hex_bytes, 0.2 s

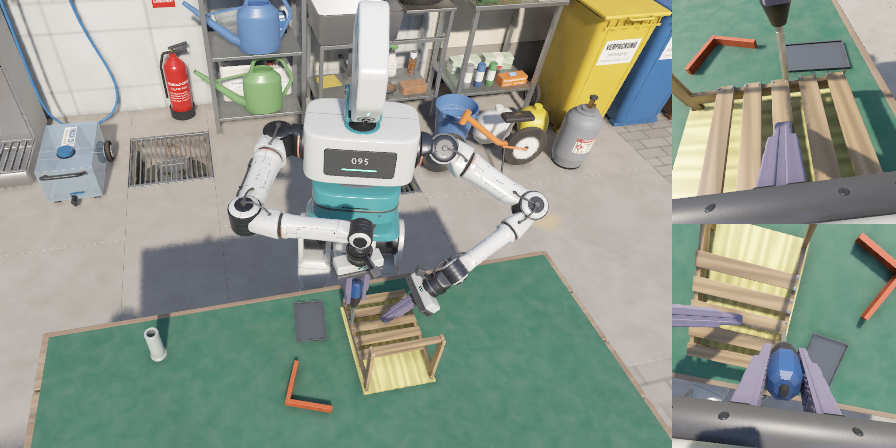R 105 1199 902, 1 100 -1, -95 0 -30, 34. L 209 1323 916, -70 69 -17, -24 0 97, 0. Base. Camera 1395, 3 71 71, 100 -4 0

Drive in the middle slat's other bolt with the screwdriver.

80080080E800800800FFF800800800800800800FFF800800800
